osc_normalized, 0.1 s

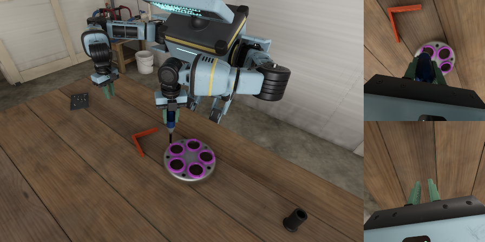R 485 -249 162, 0 0 -100, 100 0 0, 20. L 487 112 196, 0 0 -100, -70 71 0, 33. Base. Camera 962 459 713, -63 -39 -67, -56 83 4

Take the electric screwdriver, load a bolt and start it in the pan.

[0.000, 0.000, 0.000, 0.000, 0.000, 0.000, 0.64, 0.000, 0.000, -0.006, 0.000, 0.000, 0.000, 1.00, 0.000, 0.000, 0.000]
